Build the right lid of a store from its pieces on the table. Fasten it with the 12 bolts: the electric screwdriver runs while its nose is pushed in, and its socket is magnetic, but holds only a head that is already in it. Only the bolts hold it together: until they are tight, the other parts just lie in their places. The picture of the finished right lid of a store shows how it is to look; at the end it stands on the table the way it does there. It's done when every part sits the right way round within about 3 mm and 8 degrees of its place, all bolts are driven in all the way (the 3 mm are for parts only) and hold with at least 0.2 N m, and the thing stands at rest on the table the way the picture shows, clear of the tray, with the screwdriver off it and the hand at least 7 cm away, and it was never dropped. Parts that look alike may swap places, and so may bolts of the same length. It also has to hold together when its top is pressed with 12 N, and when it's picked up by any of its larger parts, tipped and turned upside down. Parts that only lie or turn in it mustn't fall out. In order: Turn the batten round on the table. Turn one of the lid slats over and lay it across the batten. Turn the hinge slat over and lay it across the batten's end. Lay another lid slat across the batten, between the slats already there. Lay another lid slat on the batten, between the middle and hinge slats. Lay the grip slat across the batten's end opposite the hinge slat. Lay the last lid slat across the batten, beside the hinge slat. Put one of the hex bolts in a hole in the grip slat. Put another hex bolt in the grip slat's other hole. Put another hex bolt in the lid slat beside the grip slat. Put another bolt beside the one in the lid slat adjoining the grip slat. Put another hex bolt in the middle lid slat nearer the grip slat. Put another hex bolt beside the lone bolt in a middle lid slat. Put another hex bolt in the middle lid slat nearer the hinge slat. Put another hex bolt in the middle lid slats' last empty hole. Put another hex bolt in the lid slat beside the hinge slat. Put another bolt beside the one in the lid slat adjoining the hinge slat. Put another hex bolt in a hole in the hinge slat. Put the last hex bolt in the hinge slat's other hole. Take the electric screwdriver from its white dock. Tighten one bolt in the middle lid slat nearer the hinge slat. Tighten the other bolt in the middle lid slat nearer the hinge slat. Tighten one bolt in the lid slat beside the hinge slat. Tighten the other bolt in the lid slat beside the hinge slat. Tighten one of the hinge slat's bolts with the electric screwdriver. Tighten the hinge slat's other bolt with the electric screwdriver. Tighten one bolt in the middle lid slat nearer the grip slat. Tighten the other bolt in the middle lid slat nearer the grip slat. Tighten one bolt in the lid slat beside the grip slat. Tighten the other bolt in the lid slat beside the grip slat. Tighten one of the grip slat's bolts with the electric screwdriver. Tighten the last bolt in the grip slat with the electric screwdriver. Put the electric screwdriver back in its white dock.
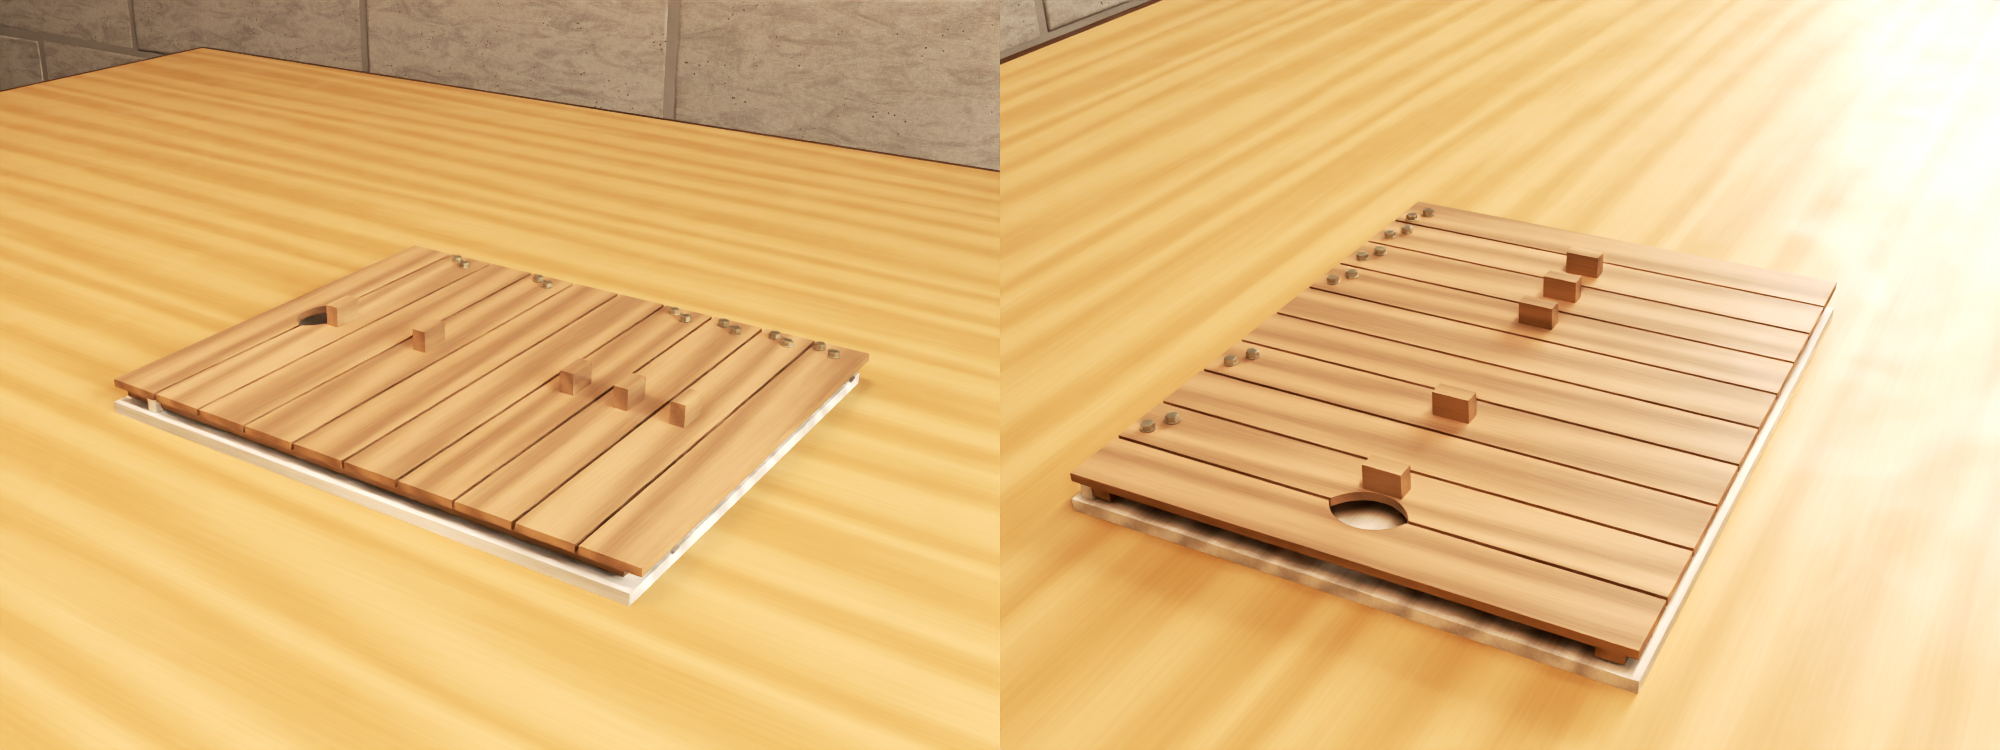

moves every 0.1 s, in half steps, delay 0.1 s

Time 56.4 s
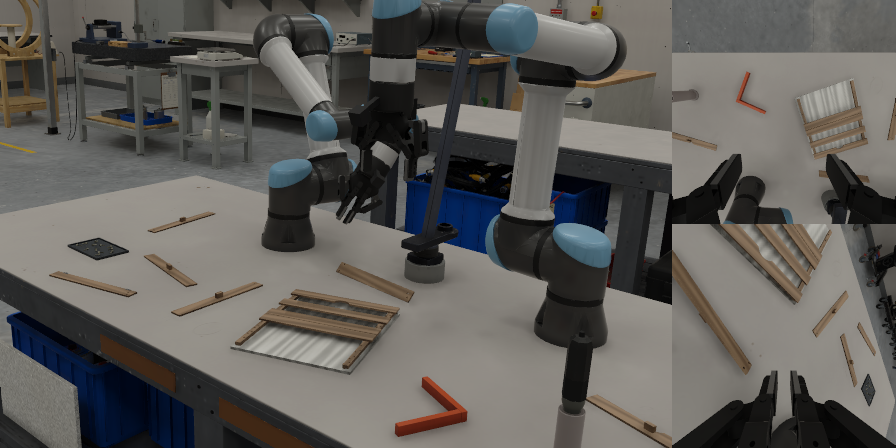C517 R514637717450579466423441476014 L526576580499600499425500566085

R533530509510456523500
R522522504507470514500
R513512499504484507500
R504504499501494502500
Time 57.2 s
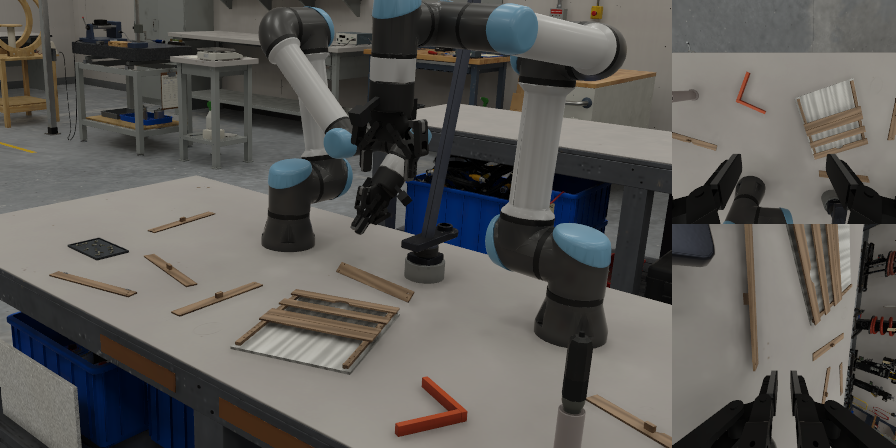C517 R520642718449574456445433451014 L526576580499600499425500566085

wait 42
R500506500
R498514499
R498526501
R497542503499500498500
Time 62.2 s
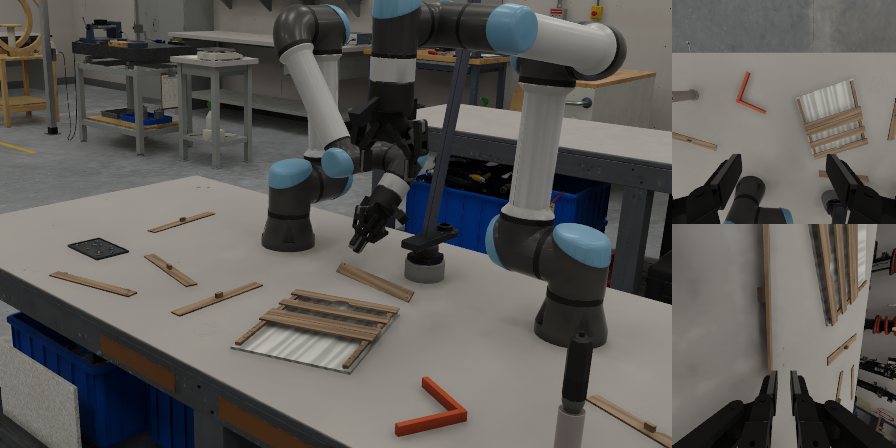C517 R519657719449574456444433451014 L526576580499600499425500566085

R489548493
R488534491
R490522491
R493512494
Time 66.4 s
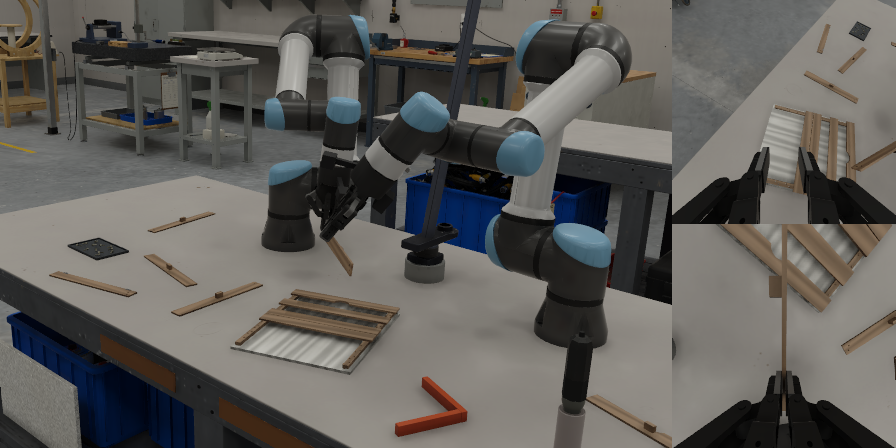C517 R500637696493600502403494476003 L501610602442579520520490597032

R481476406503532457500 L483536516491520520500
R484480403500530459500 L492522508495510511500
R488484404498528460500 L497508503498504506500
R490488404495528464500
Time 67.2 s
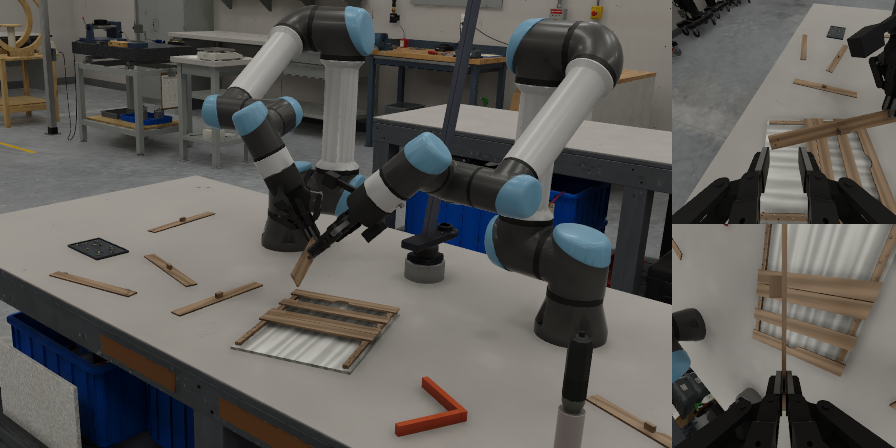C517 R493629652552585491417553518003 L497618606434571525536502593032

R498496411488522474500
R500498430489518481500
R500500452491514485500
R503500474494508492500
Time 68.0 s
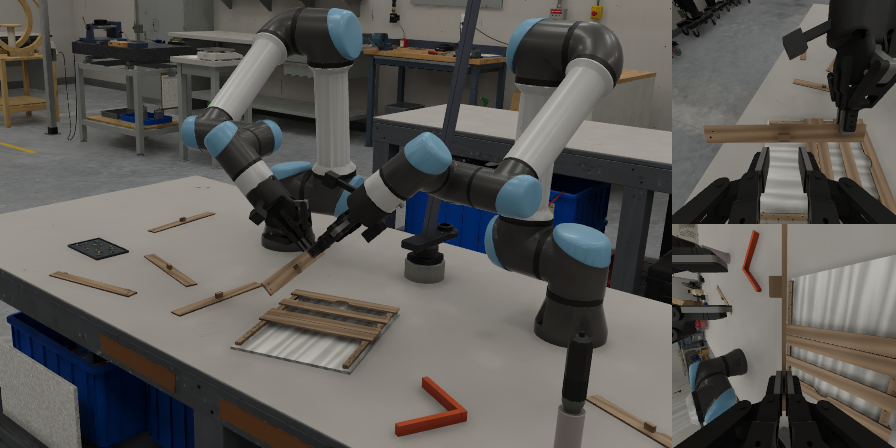C517 R493628633565572474433570525003 L497618605434571525536502593032

hold
R500500500
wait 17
L498502499
L495506503
L489512503502500501500
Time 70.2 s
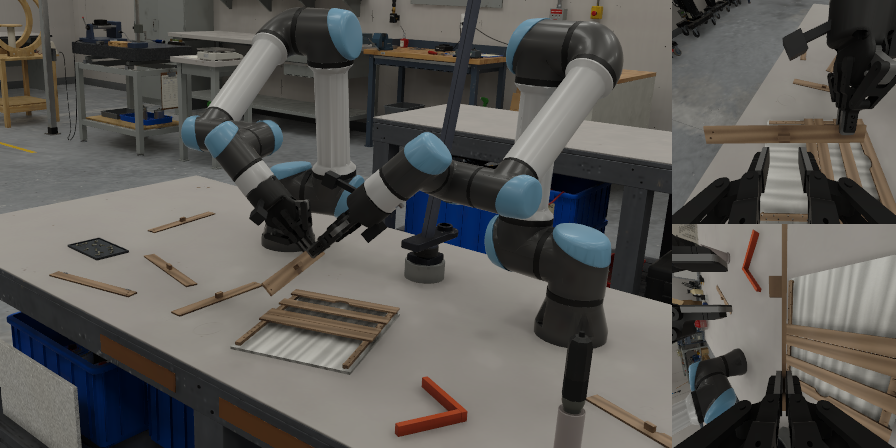C517 R493628633565572474433570526003 L497619606434571525536502593032

L482520506
L479524509502500501500
L477528510
L477526509501500502500
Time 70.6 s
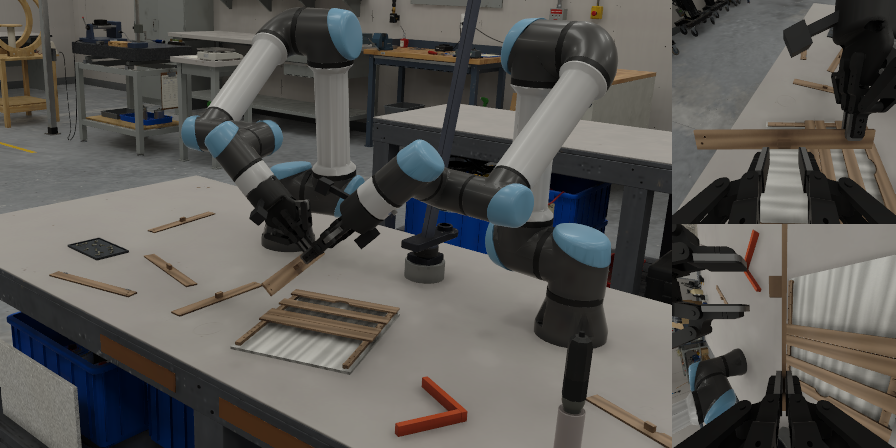C517 R493628633565572474433570526003 L493623607434570526536500593032

L482520508501500502500
L488514505
L493508502
hold
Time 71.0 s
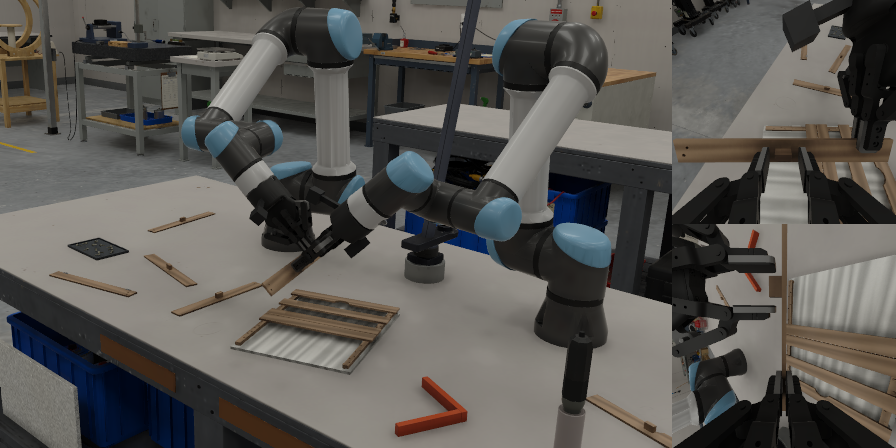C517 R493628633565572474433570525003 L490627609433570526536500593032

hold
L500500500
L500500500500500500468
hold
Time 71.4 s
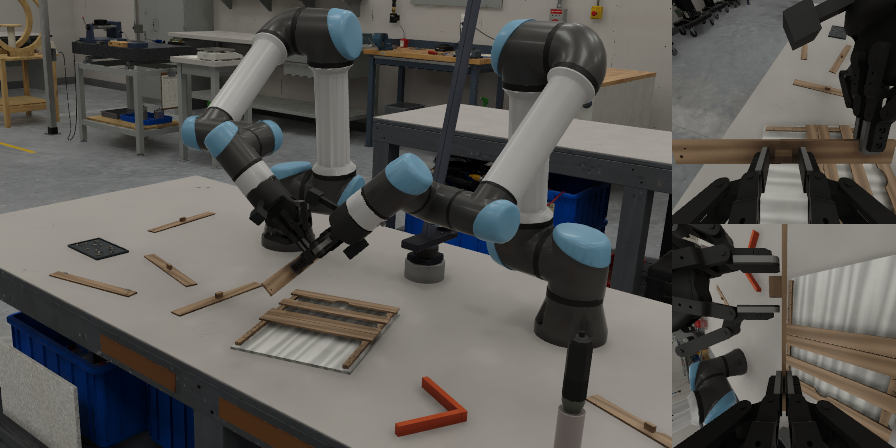C517 R493628633565572474433570526003 L489627609433569526536500593018

hold
hold
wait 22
R500500500501500498514
R500500500501500498508
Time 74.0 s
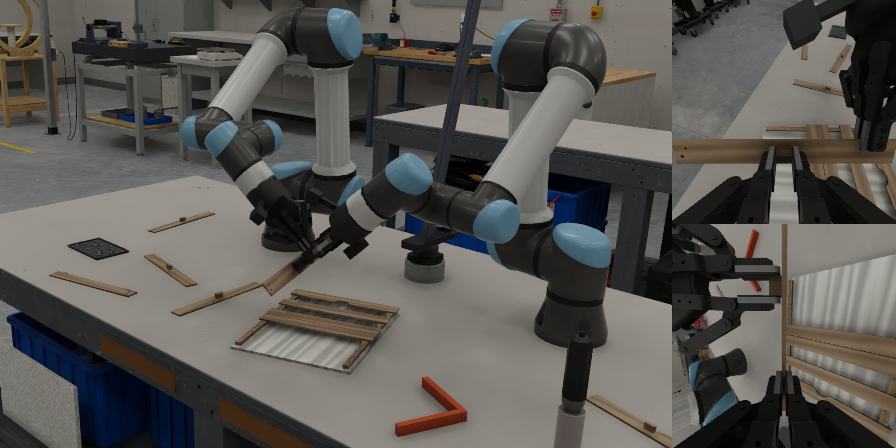C517 R493628633565571474433570526003 L489627609433570526536500593016

hold
hold
hold
hold
hold
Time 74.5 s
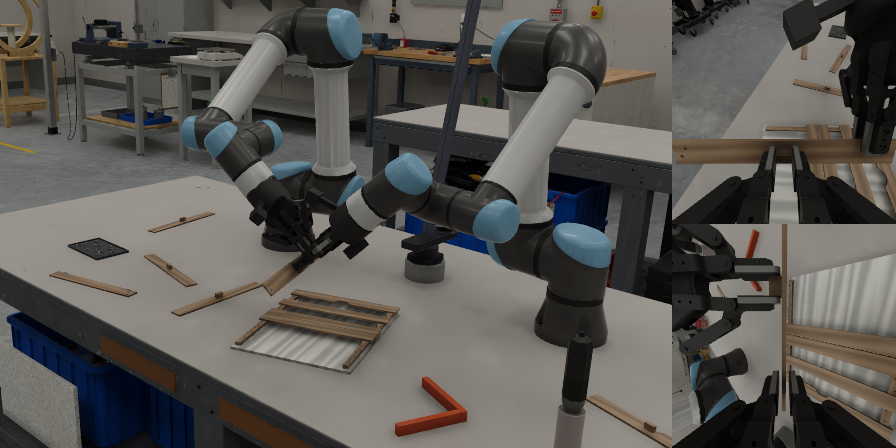C517 R493628633565571474434570526014 L489627609433569526536500593016

hold
R496496501 L502498499
R489488503 L505494497
R477476509 L509490496501498498500
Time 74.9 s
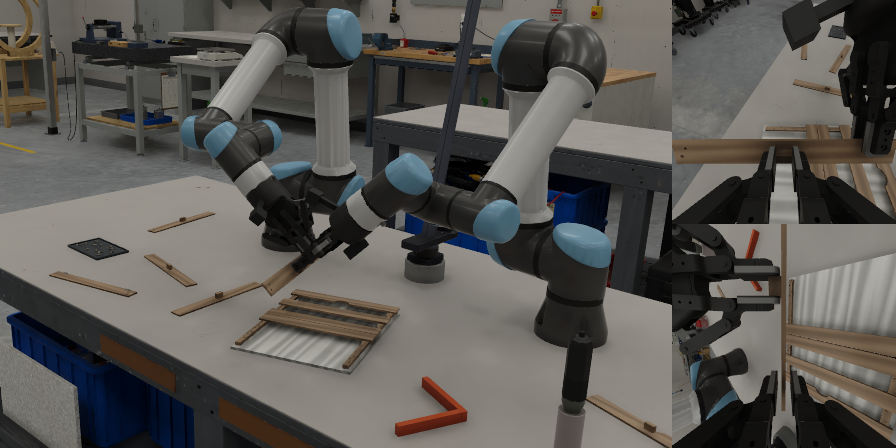C517 R492627633565571474434570526014 L490627608433569526536500593016

R461462515 L515486498503496497500
R445458521504504501528 L520488503509490490500
R433464526508510500500 L519494513516482479500
R424478532513516499500 L517502523520474470500
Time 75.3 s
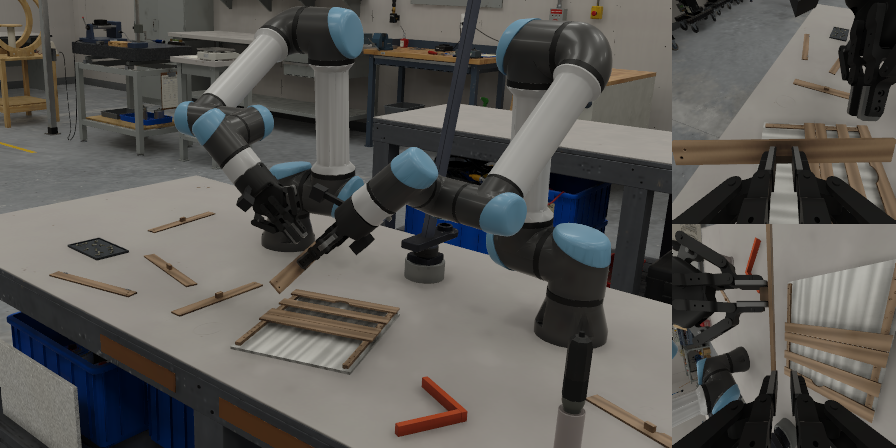C517 R483620637565572474434570528031 L493625609435572526531494595016

R415496534519524499500 L514510533524466463500
R408508536523528500500 L513518538525460459500
R406514538525530500500 L512524540523456458500
R405516539525532498500 L512526540519456459500
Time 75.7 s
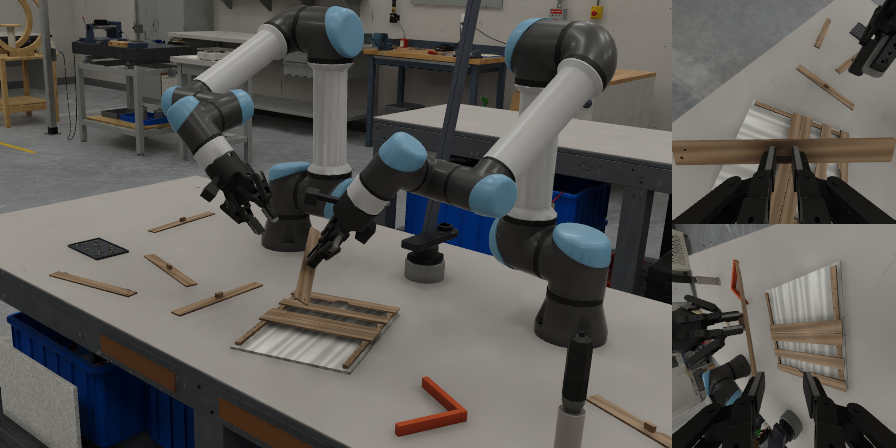C517 R464619644560575472442565549042 L496628616449583524500471596016

R405518539523532498500 L512528540515454458500
R405522539523532498500 L512532540511452459500
R405524539525532498500 L514536541506450460500
R404526537525532498500 L514538543503448464500
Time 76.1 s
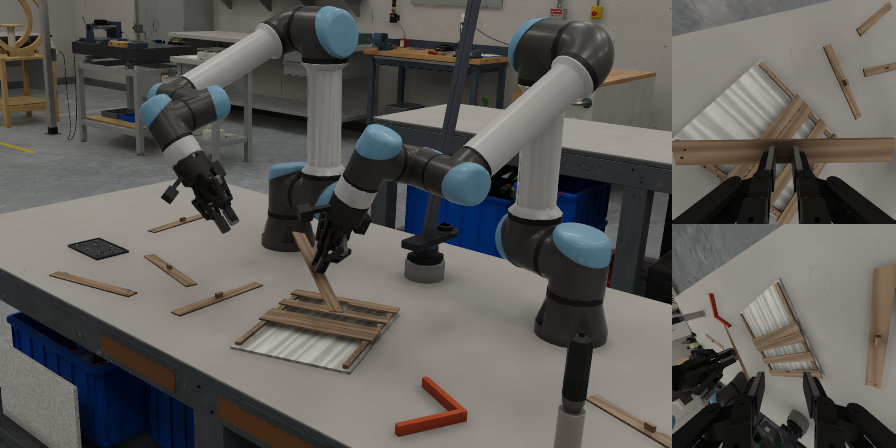C517 R446622652556578471456558569042 L498633624466592520463467587016

R406526536523532498500 L511542544499446465500
R408528538524532496500 L511546544494446467500
R409528540524532496500 L514550543491448471500
R407532540522532495500 L511552538488452474500
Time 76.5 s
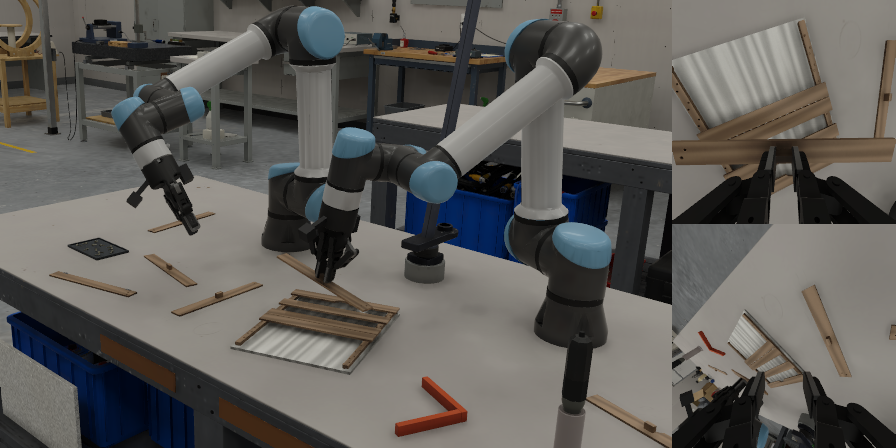C517 R423628662551581472479543588042 L501644634487599508421484560016

R405534539522532495500 L509552529489462481500
R405534539522532495500 L505548520493474488500
R410532537521532497500 L501540511497488495500
R410536537522532495500 L501532504499496498500
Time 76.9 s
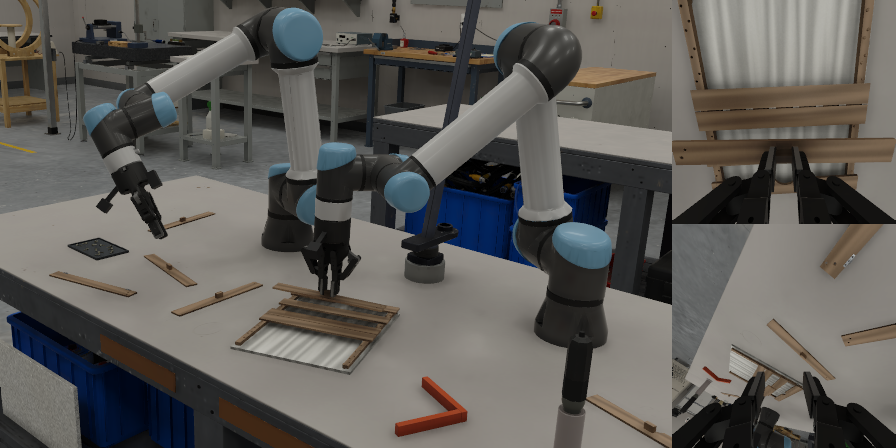C517 R406634669548583473500531595042 L503654640498600500408498540016

R410538535522530495500 L502520501
R410540535520530495500 L502512501
R412540535520532495500
R416540536520530495500
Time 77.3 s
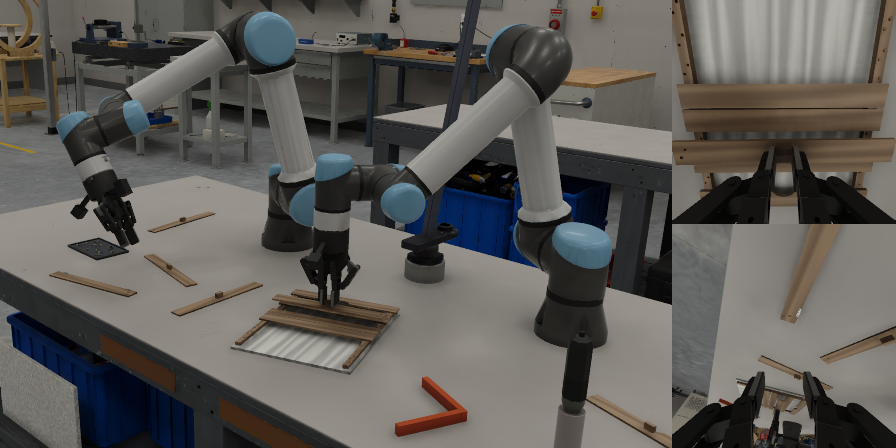C517 R384643678545586475527514595042 L503659640499600500407499538016

R423538534518526494500
R437532527514522495500
R456522520509516498500
R475510510506510502500
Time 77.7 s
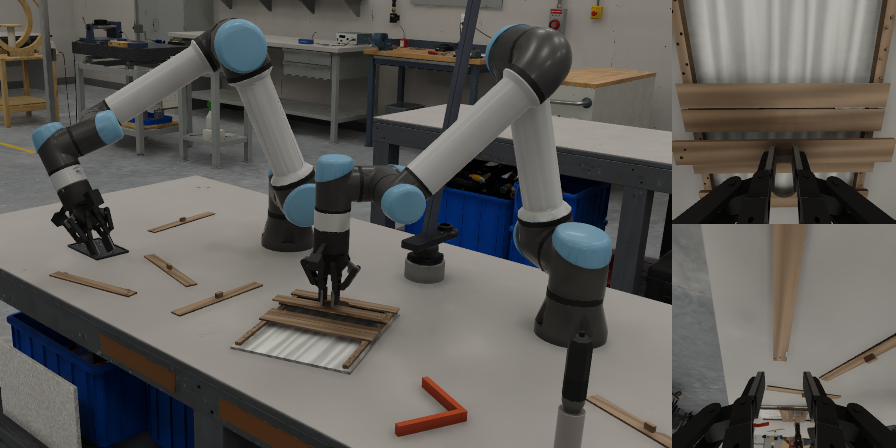C517 R369651685545586477545501589042 L503659640499600500407499538016

R491504502
hold
hold
hold
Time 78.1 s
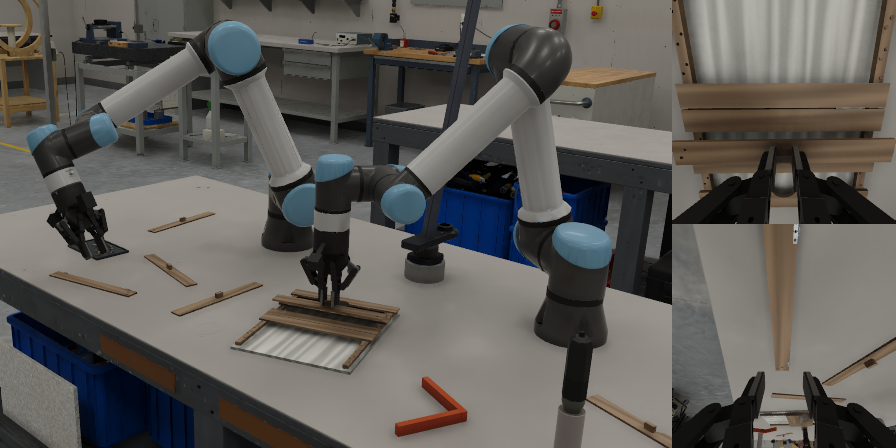C517 R366652686543587477547500588042 L503659640499600500407499538016

hold
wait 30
L500504500
L500508500
L500512500
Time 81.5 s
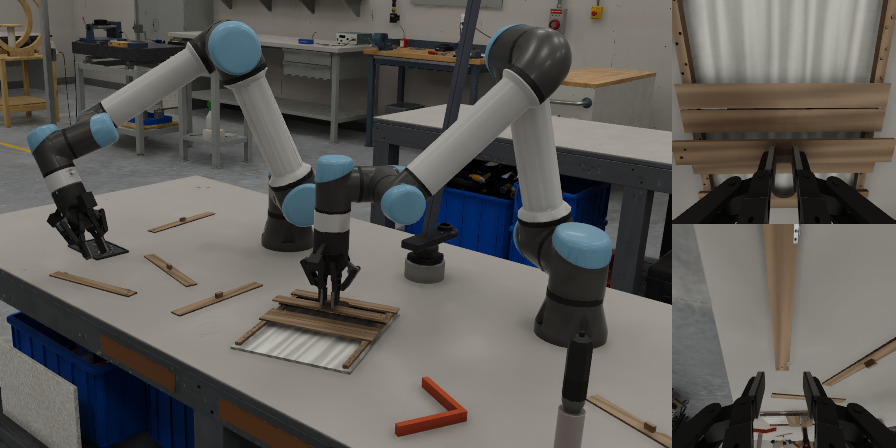C517 R367652686543587477547500588042 L503660640499600500407499538016

L500516500
L500516500
L500514500
L500510500
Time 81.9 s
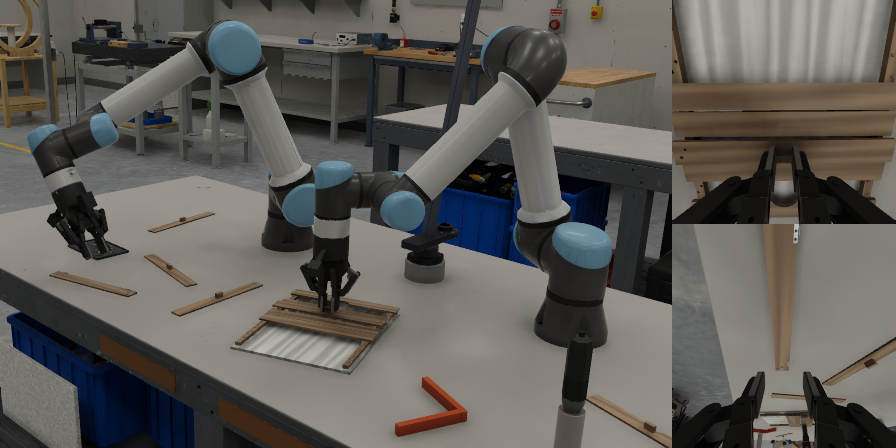C517 R367652686543587477547500588042 L503663640499600500407499538016

L500506500
L500504500
hold
hold
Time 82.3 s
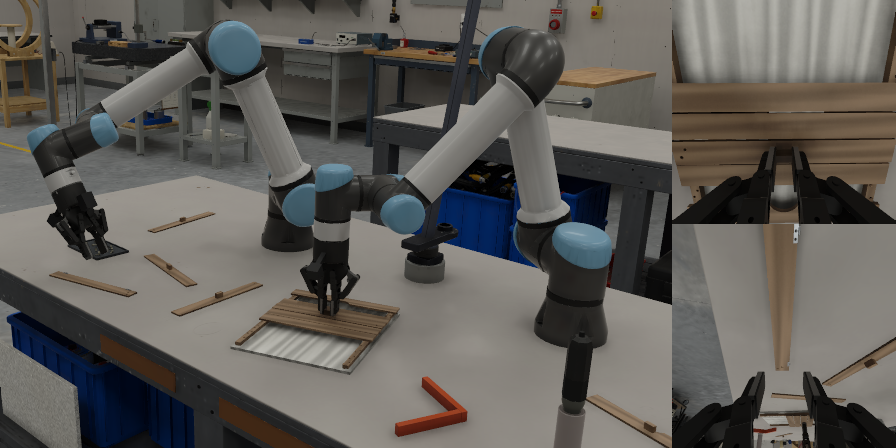C517 R367652686543587477547500588042 L503664640499600500408499538016

hold
hold
hold
hold
hold
hold
hold
hold
hold
hold
hold
hold
hold
hold
L500502500
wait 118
L500500500500500500514
L500500500500500500511
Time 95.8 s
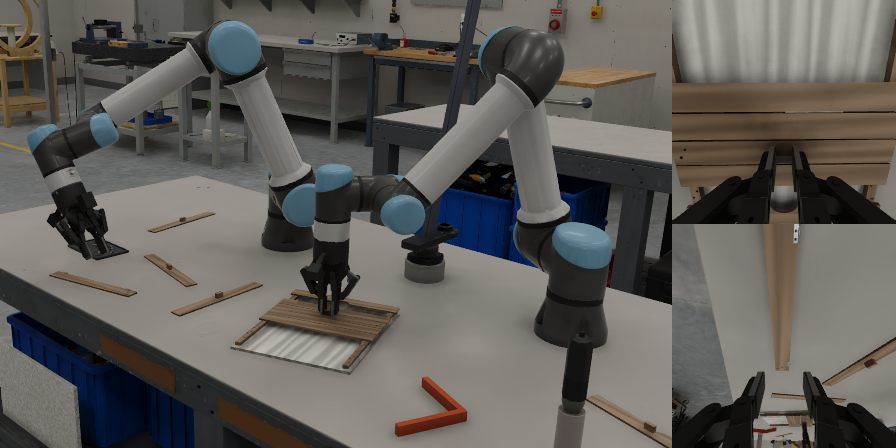C517 R367652686543587477547500588042 L503664640499600500407499538016

hold
hold
R499502502
R495508503
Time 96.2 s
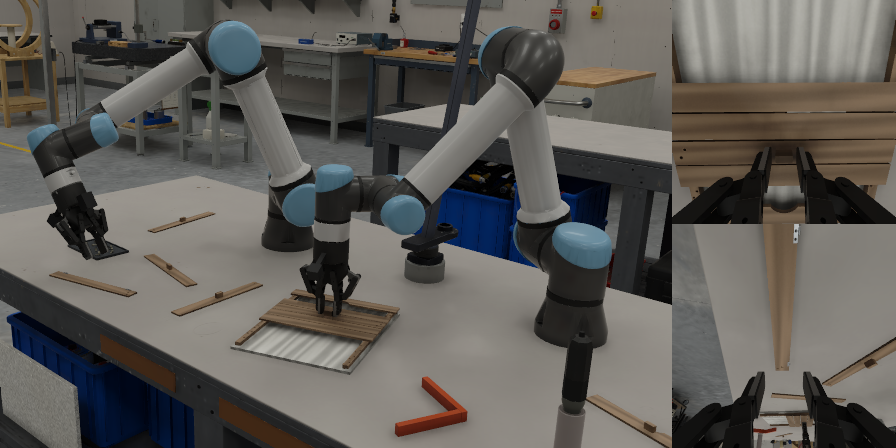C517 R366652686543587477547500588042 L503664640499600500407499538028

R491520502
R487536503
R484546504
R489552503
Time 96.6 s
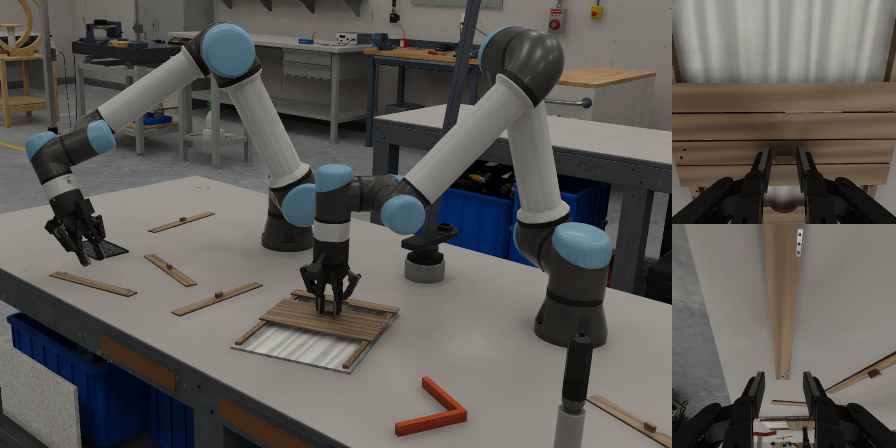C517 R364659686544587477547500588042 L503664640499600500407499538028

R498548499500502500500
R505538497
R505522495
R505514497
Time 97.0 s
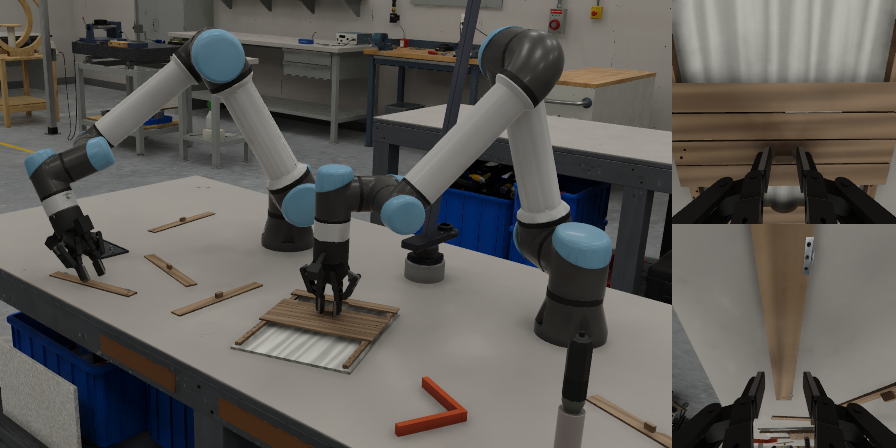C517 R364667686544587477548500588042 L503664640499600500407499538028

R502506499
hold
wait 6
R500502500
R500504500
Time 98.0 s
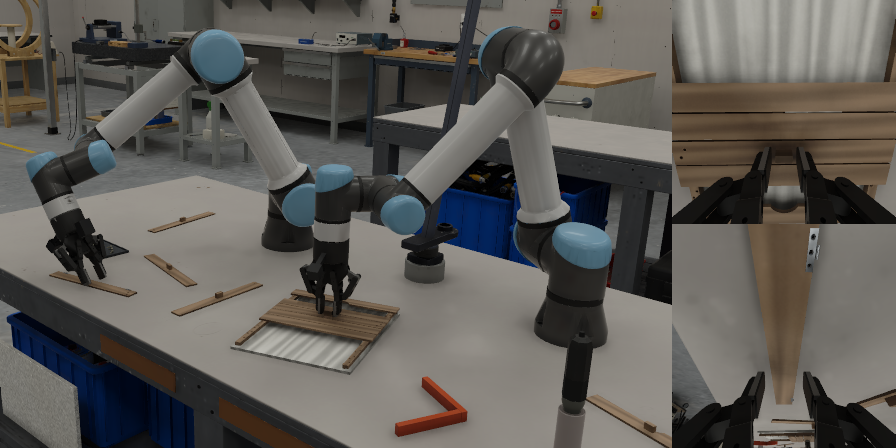C517 R364668686543587477548500588042 L503664640499600500407499538028

R500504500
R500504500
R500504500
R500504500
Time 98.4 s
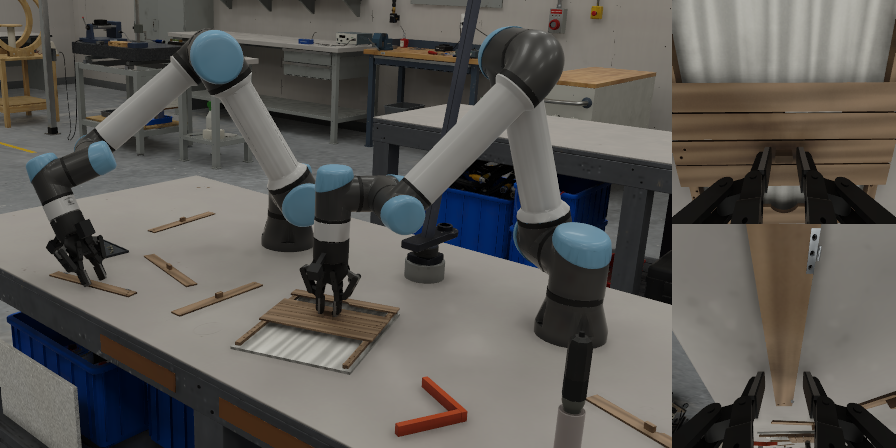C517 R364669686544587477548500588042 L503664640499600500407499538028

R501504498
R500504500
R500500500
hold
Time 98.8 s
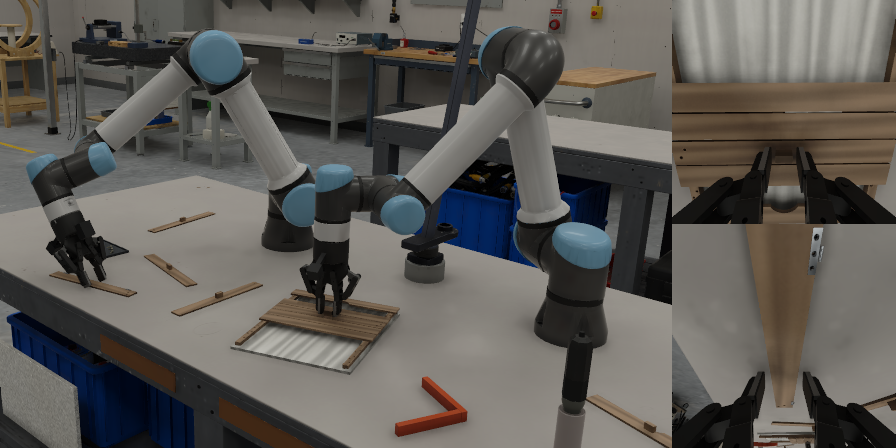C517 R364669686543587476548500588042 L503664640499600500407499538028

hold
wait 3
R500500500500500500460
R500500500500500500460
R500500500500500500460
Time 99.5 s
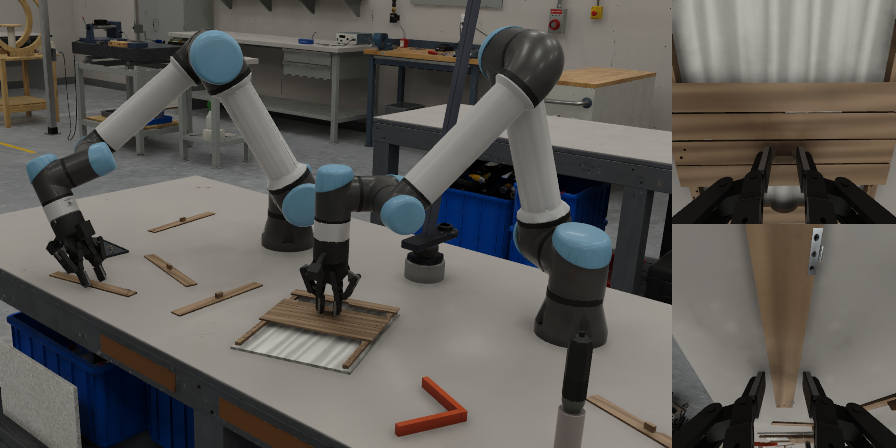C517 R364669686543587476548500588028 L503664640499600500407499538028

R502502499
hold
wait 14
R502498501 L500496500
R502490501 L500486500
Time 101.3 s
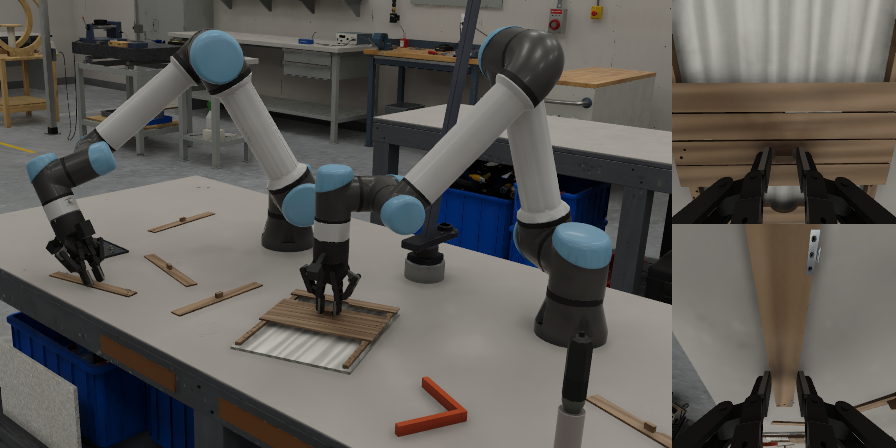C517 R364669686543587476548500588028 L503664640499600500407499538028

R500476500 L500472500500502500500
R500456500500498500500 L499454498504506501500
R507444496498494501500 L500444494508514502514
R521440489493488504500 L500444485513526505500
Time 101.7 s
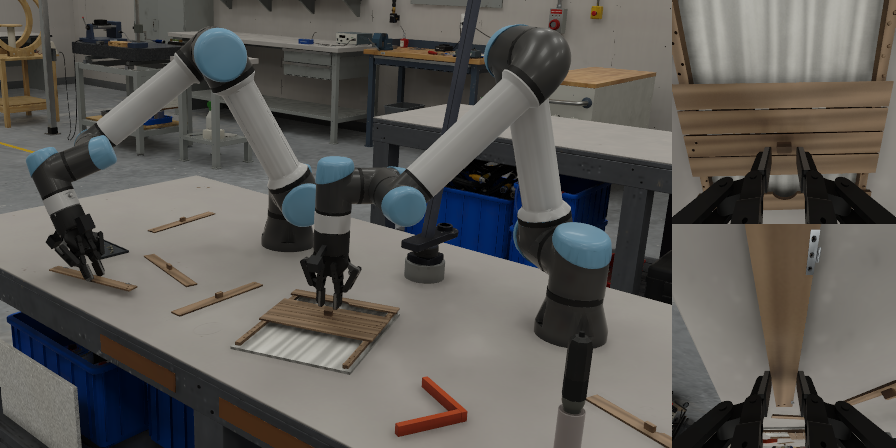C517 R365664686543587477547500588028 L503659640498600501408498540028

R538444479485482509500 L499450479520540509500
R557450471478472513500 L498458475525550515500
R569460466475464516500 L499466473524554519500
R578462460471460517500 L499468471523554524500
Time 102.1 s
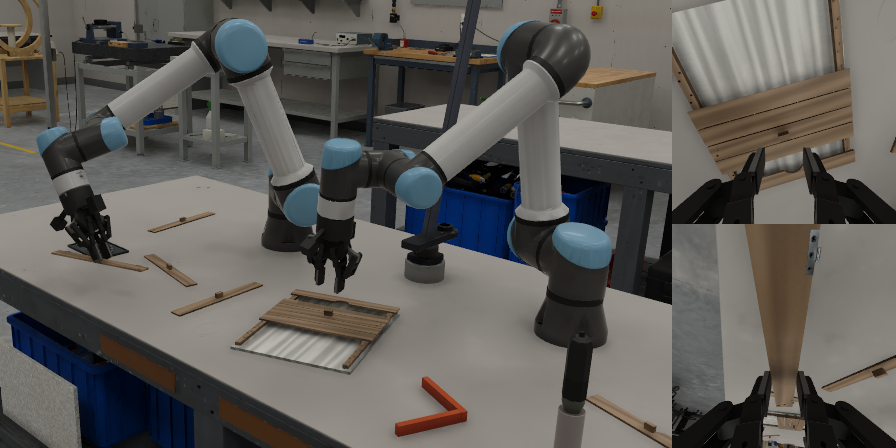C517 R373651682541587474534512593028 L503648636493599515423486563042

R581464459469458517500 L497468470521552530500
R583466458468456519500 L498470468520552536500
R583468458468456521500 L497472470517552539500
R583468458468456521500 L497474470512548542500
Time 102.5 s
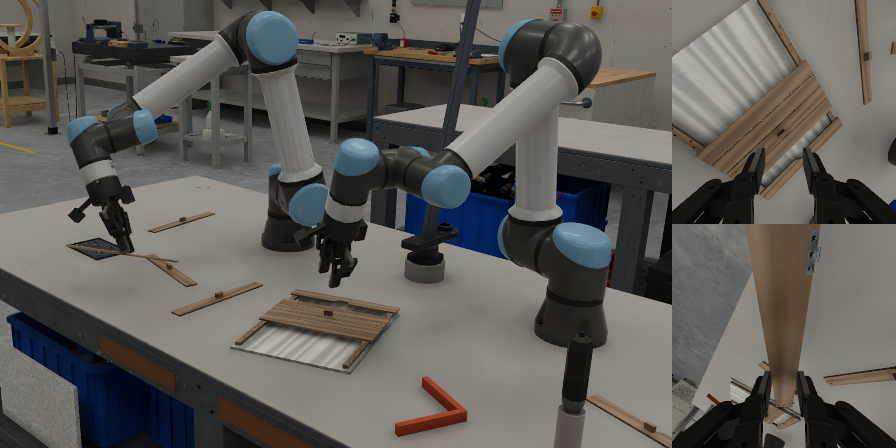C517 R393643671538586466495538592028 L503640629481591536465459584042

R585468458468456519500 L497474470508546548500
R585468460466456518500 L497476470505544551500
R585470460466456520500 L497478470501542554500
R583474459466458520500 L497482470496538557500
